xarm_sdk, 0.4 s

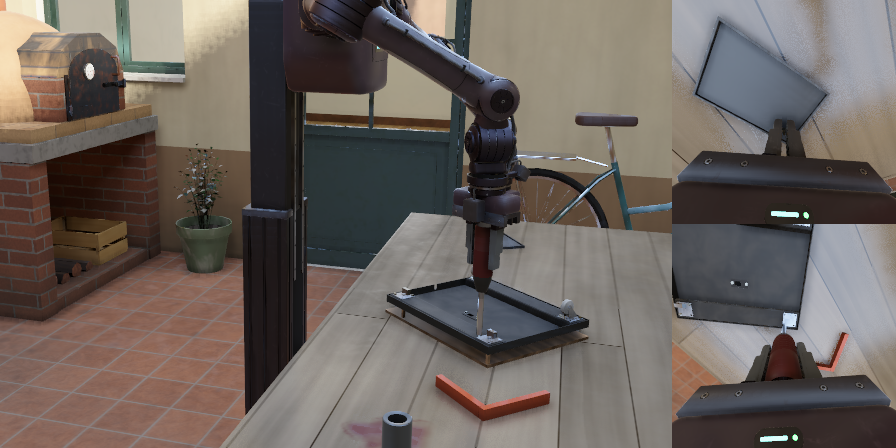R 416 -397 949, 1 1 -100, 85 -53 0, 35. L 385 446 775, 2 1 -100, -83 56 -1, 6. Base. Camera 518 -1747 1367, -26 93 -26, 96 27 1
right.set_servo_cartesian([415.6, -396.6, 949.0, 179.8, -0.8, 58.1])
right.set_gripper_position(274)
left.set_servo_cartesian([385.2, 446.4, 775.2, -179.5, 1.1, -123.8])
left.set_gripper_position(45)
base.move(0.0, 0.0, 0.0)

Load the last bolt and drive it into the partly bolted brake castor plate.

right.set_servo_cartesian([416.9, -396.0, 949.1, 179.9, -0.5, 58.2])
right.set_gripper_position(3)
left.set_servo_cartesian([385.1, 446.6, 774.6, -179.5, 1.2, -123.8])
left.set_gripper_position(1)
